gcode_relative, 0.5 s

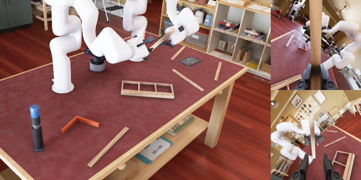R 499 -141 357, -7 99 -13, 71 -4 -70, 34. L 457 49 325, -15 -98 -16, -73 0 69, 20. Camera 1329 -1255 915, -53 68 -51, 76 65 8

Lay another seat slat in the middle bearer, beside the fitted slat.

T1 G91 G1 X-3.1 Y-79.9 Z-54.6 A-16.7 B-1.7 C10.9 S34.2
T2 G91 G1 X-22.0 Y5.7 Z-39.5 A14.8 B-3.7 C-14.1 S15.0
